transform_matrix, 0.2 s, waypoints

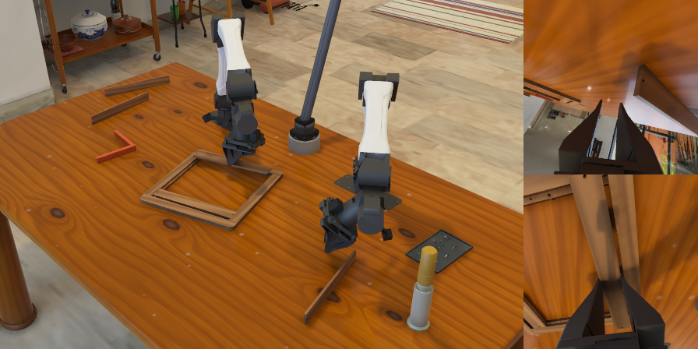R 257 -52 42, -1 3 -100, -95 -32 1, 31. L 357 413 38, 42 -57 -70, 71 69 -14, 28. Camera 1321 1198 1026, -58 -61 -54, -72 69 -2
right matrix: 0.317 -0.948 -0.015 0.257 -0.948 -0.317 0.027 -0.052 -0.030 0.006 -1.000 0.042; gripper: 0.031
left matrix: -0.563 0.714 0.416 0.357 0.446 0.686 -0.575 0.413 -0.696 -0.138 -0.704 0.038; gripper: 0.028

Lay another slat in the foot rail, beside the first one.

right matrix: 0.317 -0.948 -0.015 0.257 -0.948 -0.317 0.027 -0.052 -0.030 0.006 -1.000 0.038; gripper: 0.021
left matrix: -0.563 0.714 0.416 0.357 0.446 0.686 -0.575 0.413 -0.696 -0.138 -0.704 0.032
